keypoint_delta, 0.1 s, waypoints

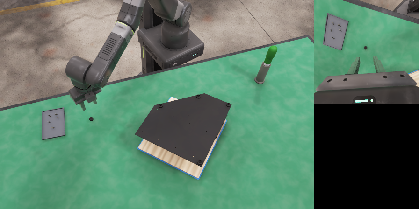R -278 927 663, -7 99 7, 79 1 62, 40. Camera 1057, 0 81 58, 100 0 0

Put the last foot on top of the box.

R479541513511502495519501484
